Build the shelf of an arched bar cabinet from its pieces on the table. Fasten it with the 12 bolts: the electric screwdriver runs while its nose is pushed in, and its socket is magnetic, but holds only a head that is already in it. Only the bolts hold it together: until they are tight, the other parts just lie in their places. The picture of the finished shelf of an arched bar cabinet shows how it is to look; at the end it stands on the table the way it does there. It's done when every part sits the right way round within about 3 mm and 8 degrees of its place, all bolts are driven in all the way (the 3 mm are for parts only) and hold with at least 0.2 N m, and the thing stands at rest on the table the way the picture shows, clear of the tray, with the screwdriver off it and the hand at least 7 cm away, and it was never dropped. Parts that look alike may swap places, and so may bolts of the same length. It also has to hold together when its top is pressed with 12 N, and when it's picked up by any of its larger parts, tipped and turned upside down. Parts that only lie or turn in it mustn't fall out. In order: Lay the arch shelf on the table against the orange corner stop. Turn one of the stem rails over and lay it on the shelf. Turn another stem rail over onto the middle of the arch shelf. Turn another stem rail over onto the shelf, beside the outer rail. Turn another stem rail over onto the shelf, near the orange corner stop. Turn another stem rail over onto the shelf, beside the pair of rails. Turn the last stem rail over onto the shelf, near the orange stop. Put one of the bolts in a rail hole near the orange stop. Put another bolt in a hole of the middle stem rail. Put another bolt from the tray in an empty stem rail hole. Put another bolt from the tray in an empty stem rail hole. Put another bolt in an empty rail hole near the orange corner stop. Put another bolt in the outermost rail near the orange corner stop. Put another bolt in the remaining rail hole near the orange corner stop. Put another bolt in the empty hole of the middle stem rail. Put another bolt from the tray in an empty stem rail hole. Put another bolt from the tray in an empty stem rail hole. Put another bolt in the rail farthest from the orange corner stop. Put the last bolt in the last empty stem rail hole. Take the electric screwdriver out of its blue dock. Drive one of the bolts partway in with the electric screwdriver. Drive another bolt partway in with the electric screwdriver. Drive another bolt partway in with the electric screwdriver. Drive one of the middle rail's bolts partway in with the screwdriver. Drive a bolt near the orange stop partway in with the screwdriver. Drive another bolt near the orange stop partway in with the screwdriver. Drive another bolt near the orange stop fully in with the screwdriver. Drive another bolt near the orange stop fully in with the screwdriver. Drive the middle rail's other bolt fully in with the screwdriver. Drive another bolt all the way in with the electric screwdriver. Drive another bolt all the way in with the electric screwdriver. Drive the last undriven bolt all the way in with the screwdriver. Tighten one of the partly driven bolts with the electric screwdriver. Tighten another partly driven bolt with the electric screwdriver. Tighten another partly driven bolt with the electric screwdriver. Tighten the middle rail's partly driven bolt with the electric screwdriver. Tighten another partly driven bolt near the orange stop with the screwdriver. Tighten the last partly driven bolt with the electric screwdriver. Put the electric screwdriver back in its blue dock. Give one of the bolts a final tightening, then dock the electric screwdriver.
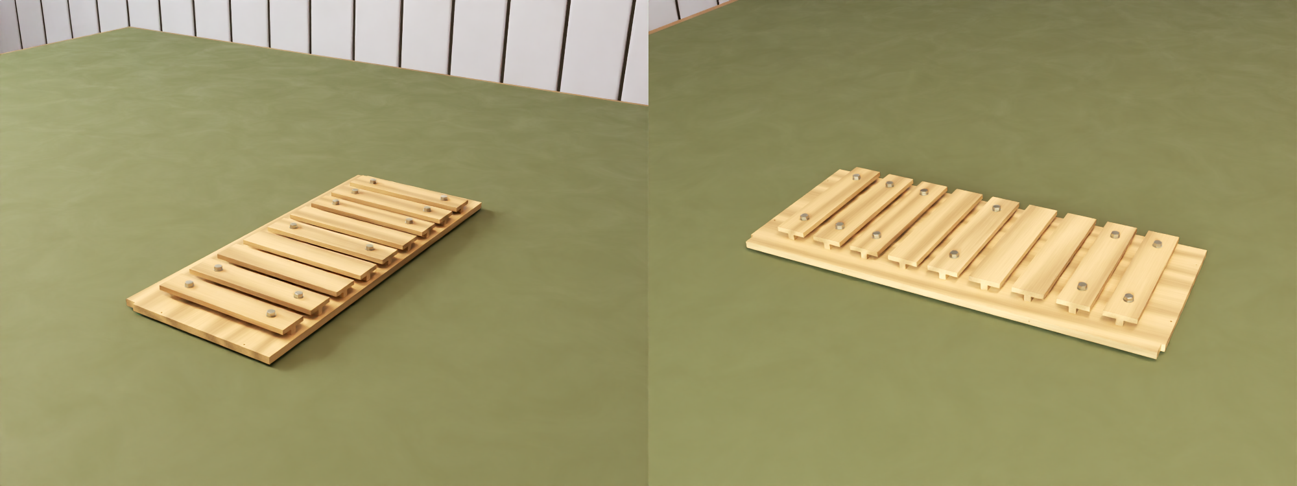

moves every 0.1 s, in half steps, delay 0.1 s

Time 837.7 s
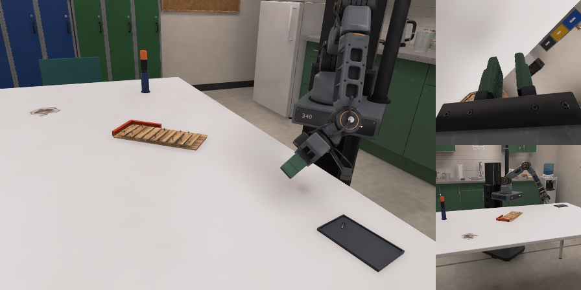C524 R549599430427558463500446416021e597502496

R549508441526448523500
R551510440525450526500
R553510440523450528500
R553512440523450528500
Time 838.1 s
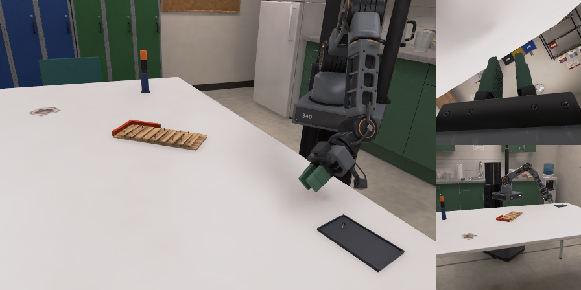C524 R560601417434553447542468415021e601507492

R552512444523452526500
R549512447520454525500
R539514457515462521500
R529518470509474516500
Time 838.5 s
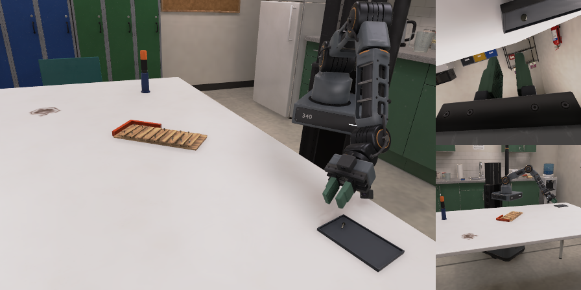C524 R571603405444551434573493432021e604512489

R516518485505486509500
R506518494501494504500
R501514498
hold
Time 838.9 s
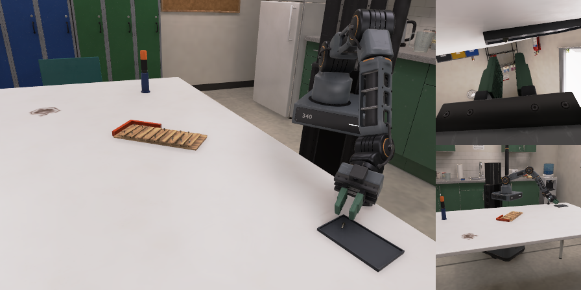C524 R574608402447549431580500439021e605516488

hold
hold
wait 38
R500502500500498500492
R502504499500492500500
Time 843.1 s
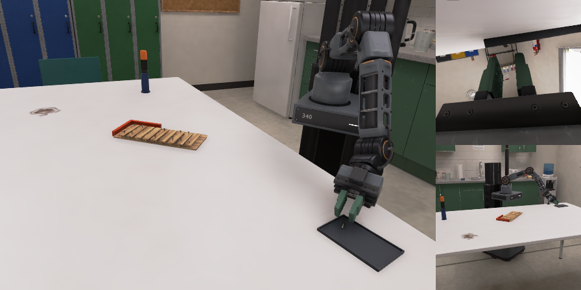C524 R574608402448549431580500440021e605516488

R502508499500488500500
R503508497500490500500
R504510499500492500500
R502510499
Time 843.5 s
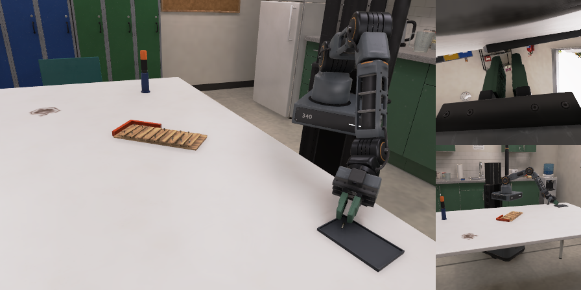C524 R574609401453549427584500445013e603516487

R498510501
R500506500
R500504500
hold
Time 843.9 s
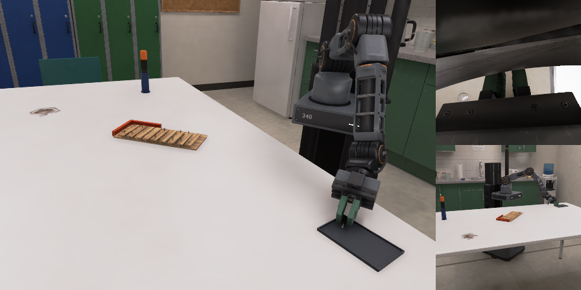C524 R574611401453549426584500446013e603518487

R500500500
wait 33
R500500500500500500487
hold
hold
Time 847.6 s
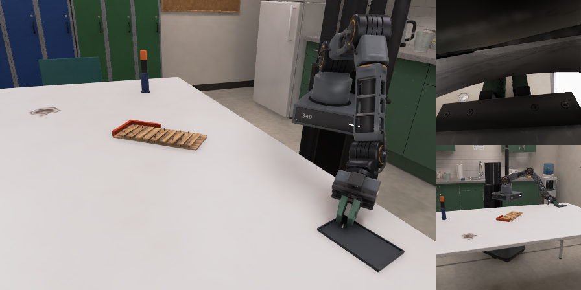C524 R574611401453549426584500446011e603518487

hold
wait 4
R500498500
R500492500
R500482500
